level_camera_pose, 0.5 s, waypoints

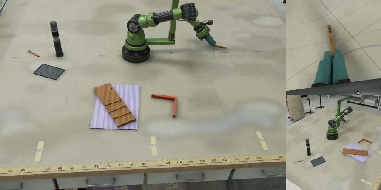R 472 1052 1617, 70 67 -23, -33 2 -94, 7. Camera 1079, 2 68 73, 100 -2 0
R618763654570567477467502406007

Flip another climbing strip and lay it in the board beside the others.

R607752640569572510455553428000
